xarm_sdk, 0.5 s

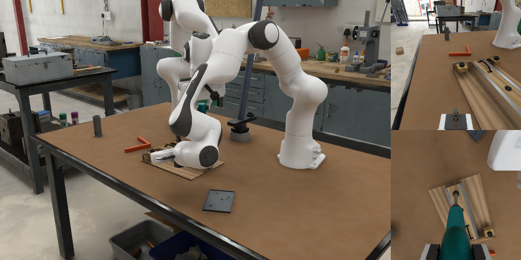R 395 114 273, 0 0 -100, 97 -26 0, 35. L 571 120 137, -25 -93 -28, -97 26 0, 2. Camera 1456 1135 686, -67 -67 -33, -70 71 -1
right.set_servo_cartesian([394.6, 114.4, 272.8, 179.9, 0.0, 75.0])
right.set_gripper_position(367)
left.set_servo_cartesian([571.1, 120.1, 136.6, 179.6, -73.7, -104.7])
left.set_gripper_position(20)

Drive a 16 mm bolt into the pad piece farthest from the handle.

right.set_servo_cartesian([393.0, 114.3, 267.4, 179.9, -0.1, 75.0])
right.set_gripper_position(2)
left.set_gripper_position(0)
